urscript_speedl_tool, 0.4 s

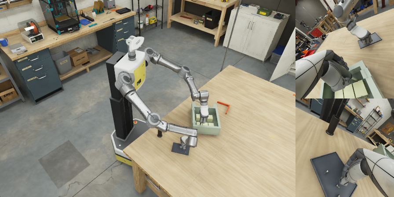R 285 1543 1055, 0 100 0, -22 0 98, 0, tips 19 44 122, 20 56 123, 7 48 69, -11 46 61. L 460 1407 1240, 3 100 8, -7 -8 99, 21, tips 15 -31 133, 27 -68 134, 7 -69 134, -11 -46 61. Base. Camera 1554, -1 68 74, 100 1 0

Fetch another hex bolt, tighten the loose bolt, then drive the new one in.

speedl(in_tool([0.000, 0.001, -0.001, 0.00, 0.00, 0.00]), a=5) # right
rq_move(255) # right
set_thumb([0.000, 0.000, 0.000]) # right
set_index([0.000, 0.000, 0.000]) # right
set_middle([0.000, 0.000, 0.000]) # right
set_ring([0.000, 0.000, 0.000]) # right
speedl(in_tool([0.001, 0.010, 0.034, 0.01, 0.00, 0.00]), a=5) # left
rq_move(239) # left
set_thumb([0.000, 0.000, 0.000]) # left
set_index([0.000, 0.000, 0.000]) # left
set_middle([0.000, 0.000, 0.000]) # left
set_ring([0.000, 0.000, 0.000]) # left
set_base([0.000, 0.000, 0.000])
